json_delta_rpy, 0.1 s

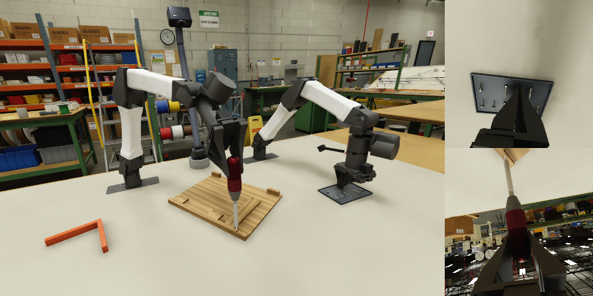R 490 -41 949, 83 9 -55, -10 100 1, 35. L 440 400 775, -1 0 -100, 8 100 0, 1. Camera 891 -222 1161, -88 34 -33, 38 93 -5

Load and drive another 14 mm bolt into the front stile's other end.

{"right": {"position": {"x": 0.8, "y": -0.5, "z": 1.4}, "rotation": {"roll": 0.1, "pitch": -0.2, "yaw": -0.1}, "grip": 0.33}, "left": {"grip": 0.00}}
